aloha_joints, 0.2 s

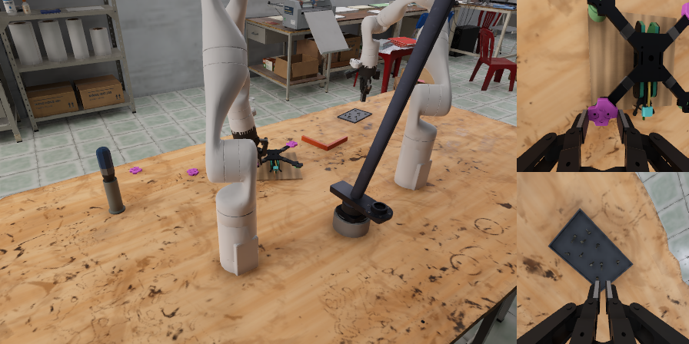R joints -45 53 -28 71 25 62 72, 563 -636 849, 0 1 -100, 84 -55 0, 7. L joints 30 28 1 129 -40 17 40, 360 100 831, 6 -24 -97, -52 -84 18, 41. Camera -542 664 1433, 72 -47 -52, -55 -84 0
[0.518, 0.483, 0.023, 2.249, -0.699, 0.301, 0.697, 0.48, -0.785, 0.922, -0.486, 1.237, 0.431, 1.085, 1.254, 0.09]

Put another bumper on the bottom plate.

[0.522, 0.484, 0.022, 2.247, -0.701, 0.299, 0.693, 0.36, -0.786, 0.922, -0.486, 1.237, 0.431, 1.085, 1.254, 0.10]
